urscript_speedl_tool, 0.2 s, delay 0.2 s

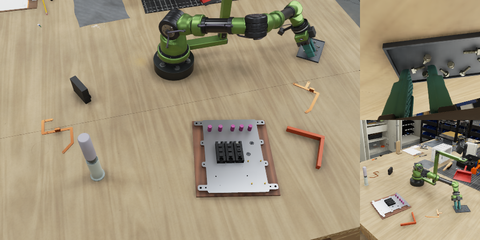R 570 1010 1142, 54 82 -20, 34 0 94, 23. Camera 1033, 0 79 61, 100 0 0

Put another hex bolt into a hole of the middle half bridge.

speedl(in_tool([-0.012, 0.000, -0.016, 0.03, 0.08, 0.07]), a=5)
rq_move(192)
